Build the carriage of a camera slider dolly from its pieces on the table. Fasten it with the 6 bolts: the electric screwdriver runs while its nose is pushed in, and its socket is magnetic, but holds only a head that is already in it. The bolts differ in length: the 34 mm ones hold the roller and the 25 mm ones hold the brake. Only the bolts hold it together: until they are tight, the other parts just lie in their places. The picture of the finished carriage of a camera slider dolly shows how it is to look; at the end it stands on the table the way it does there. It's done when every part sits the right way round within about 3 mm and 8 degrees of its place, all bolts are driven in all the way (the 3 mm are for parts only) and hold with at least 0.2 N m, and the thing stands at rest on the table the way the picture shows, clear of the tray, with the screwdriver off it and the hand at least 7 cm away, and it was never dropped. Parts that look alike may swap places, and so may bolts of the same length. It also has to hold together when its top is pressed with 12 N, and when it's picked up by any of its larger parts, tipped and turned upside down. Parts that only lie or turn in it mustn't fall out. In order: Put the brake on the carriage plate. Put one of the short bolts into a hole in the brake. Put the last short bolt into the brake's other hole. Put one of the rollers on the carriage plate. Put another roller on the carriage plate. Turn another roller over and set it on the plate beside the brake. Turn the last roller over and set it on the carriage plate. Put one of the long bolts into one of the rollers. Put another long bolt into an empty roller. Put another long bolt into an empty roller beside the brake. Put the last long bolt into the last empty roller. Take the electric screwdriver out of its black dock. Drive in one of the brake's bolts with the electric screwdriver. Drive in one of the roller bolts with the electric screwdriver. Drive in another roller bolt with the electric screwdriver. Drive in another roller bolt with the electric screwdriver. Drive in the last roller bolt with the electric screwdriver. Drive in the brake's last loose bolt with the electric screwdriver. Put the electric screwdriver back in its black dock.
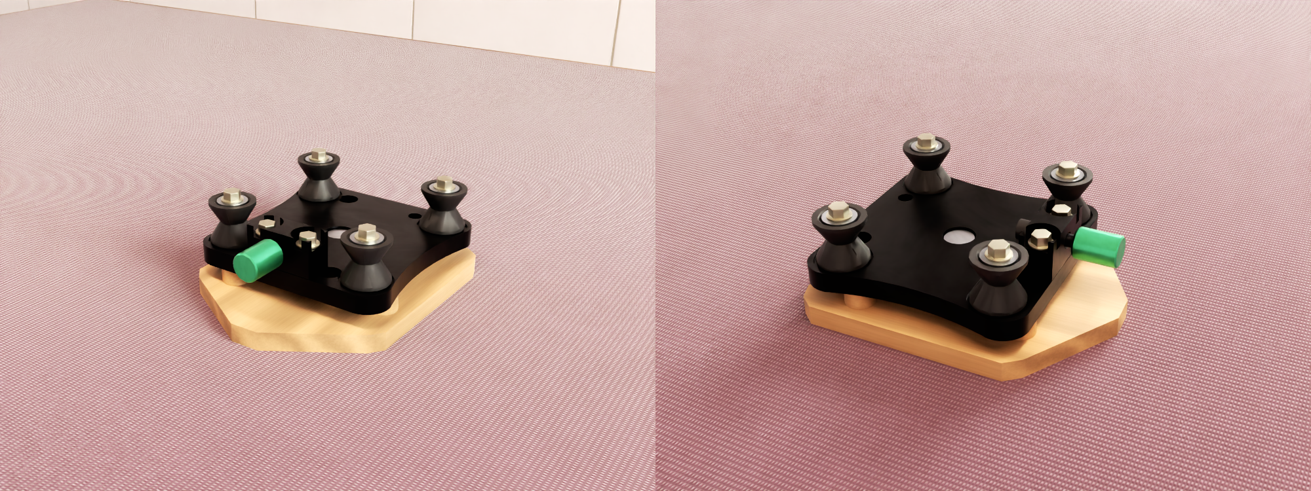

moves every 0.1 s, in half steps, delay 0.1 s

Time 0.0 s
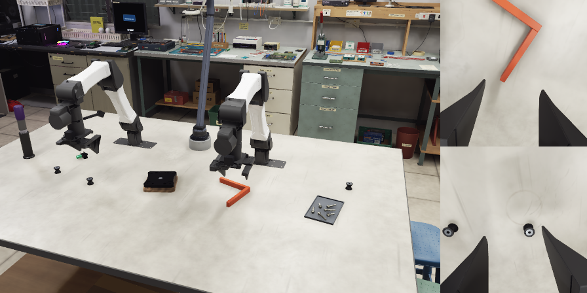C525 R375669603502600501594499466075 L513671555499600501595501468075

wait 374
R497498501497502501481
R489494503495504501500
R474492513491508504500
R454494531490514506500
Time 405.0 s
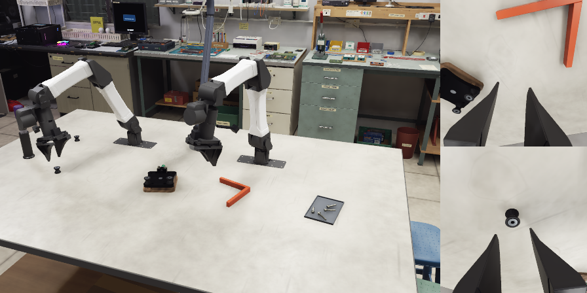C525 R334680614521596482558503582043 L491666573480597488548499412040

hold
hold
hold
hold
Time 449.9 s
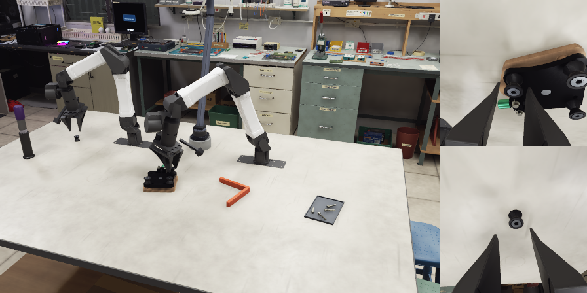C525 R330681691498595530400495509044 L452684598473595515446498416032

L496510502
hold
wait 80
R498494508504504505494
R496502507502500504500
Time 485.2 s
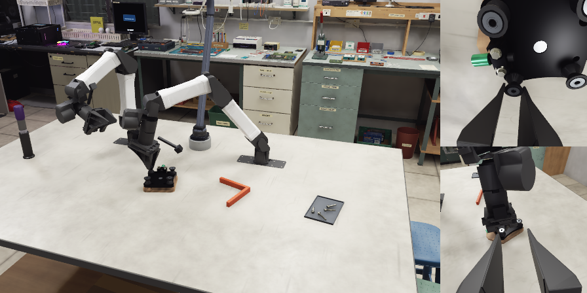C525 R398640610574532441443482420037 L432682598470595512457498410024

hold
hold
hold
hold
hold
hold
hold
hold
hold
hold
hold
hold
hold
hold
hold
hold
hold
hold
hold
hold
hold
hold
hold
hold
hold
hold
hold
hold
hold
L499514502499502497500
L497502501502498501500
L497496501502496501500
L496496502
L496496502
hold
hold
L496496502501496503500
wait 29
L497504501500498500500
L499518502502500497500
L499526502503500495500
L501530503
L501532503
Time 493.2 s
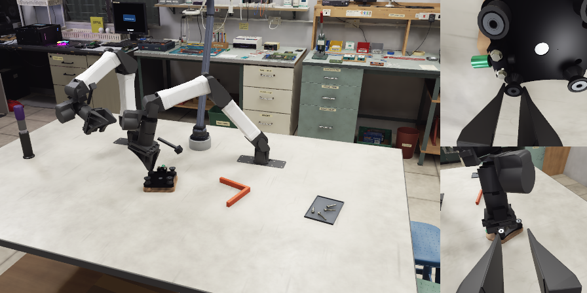C525 R398640610574532441443482420037 L432683598471595512458499409024

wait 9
L499524502503500495515
L499524502503500495509
hold
hold
hold
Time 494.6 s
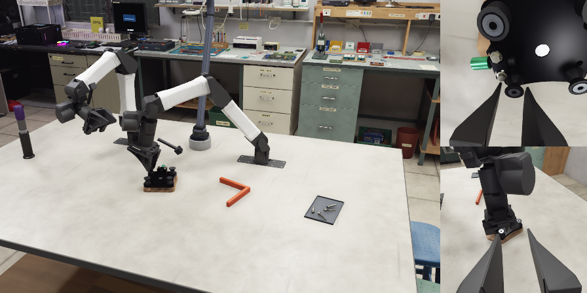C525 R398640610574532441443482420037 L432684598472595513458499409033

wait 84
L501494503500500500500
L501470503501500503500
L504452500
L509438496
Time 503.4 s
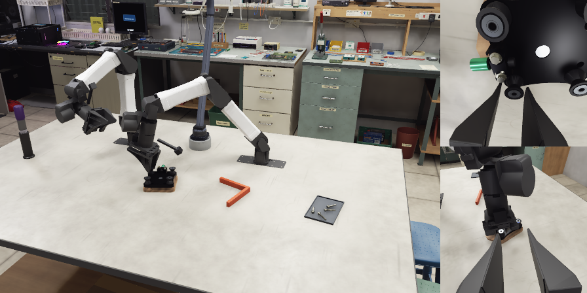C525 R398640610574532441443482420037 L432684598472595513458500409033

L509424493500496504500
L510414492501486505504
L518414478502474504500
L525416457502458504497
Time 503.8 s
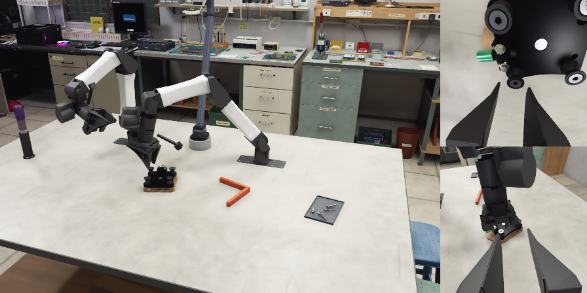C525 R398640610574532441443482420037 L432678597472595512459500409037

L545432431504442500500
L566456411508428495500
L587474396510418492500
L597478387511412490500
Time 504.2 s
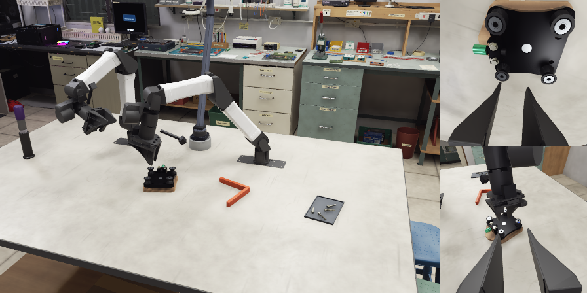C525 R398640610574532441443482420037 L437673589470595509480503402034

L604478387510410492500
L605478392511408490500
L607480401510408492500
L604482410510408492500
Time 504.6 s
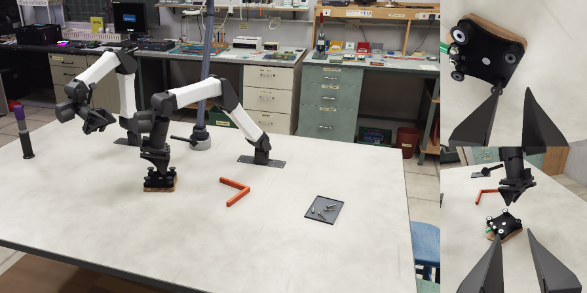C525 R398640610574532441443482420037 L450673571472596502520508402034

L605482416510408494500
L610482423510408494500
L614482428510408494500
L616482434510408494500
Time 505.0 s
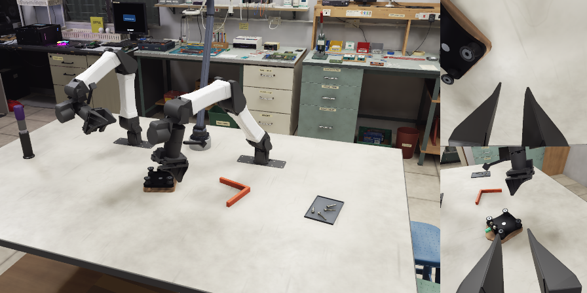C525 R398640610574532441443482420037 L464674557475597497557512419034

L616480436509408496500
L616480441509408496500
L617482443509406496500
L617484448509406496500
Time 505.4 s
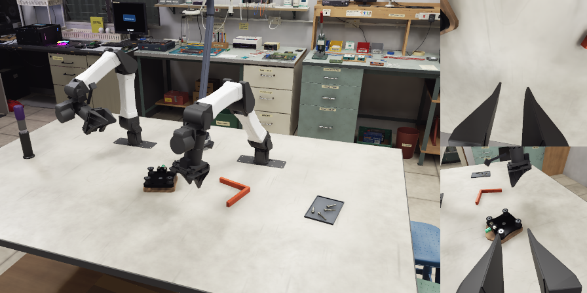C525 R398640610574532441443482420037 L481674546480598493585514449034

L621484453508406498500
L624484459508406498500
L628484464508406498500
L630482465507406500500
